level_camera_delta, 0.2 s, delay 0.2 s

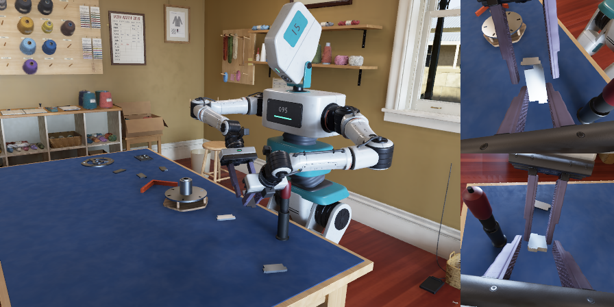R 72 459 1202, 25 74 -62, -93 0 -37, 58. L 82 478 1175, -25 71 66, 93 0 36, 32. Base. Camera 622, 1 26 97, 100 -3 0

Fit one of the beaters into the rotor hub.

R500501499500500500460 L500500500500500500468
